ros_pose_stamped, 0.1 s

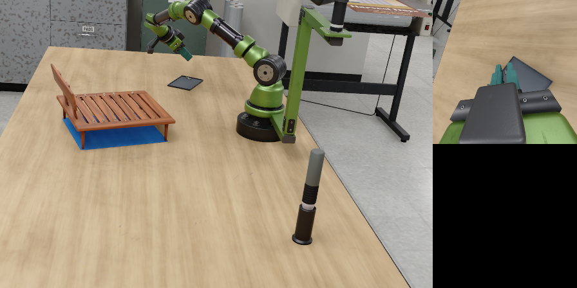R 220 -498 107, -65 -37 -66, -35 92 -17, 12. Camera 432 1802 748, -14 -90 -40, -99 11 10
pose: {position: {x: 0.2205, y: -0.4984, z: 0.1069}, orientation: {x: 0.133, y: -0.901, z: 0.149, w: 0.385}}
gripper: {position: 0.0121}

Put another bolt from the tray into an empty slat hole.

pose: {position: {x: 0.2086, y: -0.5117, z: 0.0904}, orientation: {x: 0.115, y: -0.891, z: 0.152, w: 0.412}}
